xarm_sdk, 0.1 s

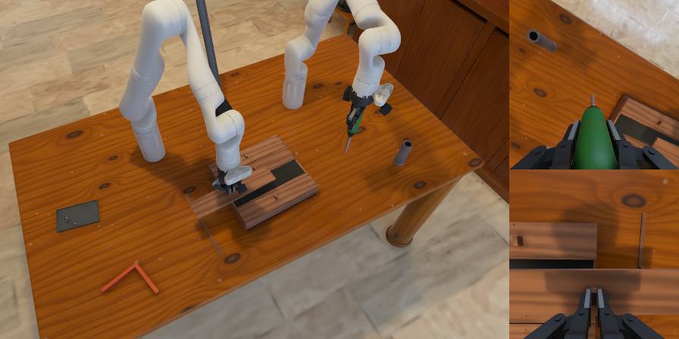R 436 -151 897, 1 -1 -100, 8 -100 1, 7. L 480 290 1060, 0 1 -100, 50 -87 -1, 38. Camera 1078 -391 1966, -51 27 -82, 45 89 1
right.set_servo_cartesian([436.2, -150.9, 896.9, 179.6, -0.3, 4.7])
right.set_gripper_position(68)
left.set_servo_cartesian([480.0, 290.2, 1059.7, -179.6, -0.5, 30.1])
left.set_gripper_position(374)

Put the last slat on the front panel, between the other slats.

right.set_servo_cartesian([411.9, -104.3, 896.7, 179.6, -0.2, 4.5])
right.set_gripper_position(4)
left.set_servo_cartesian([480.0, 290.1, 1060.8, -179.6, -0.5, 30.1])
left.set_gripper_position(0)
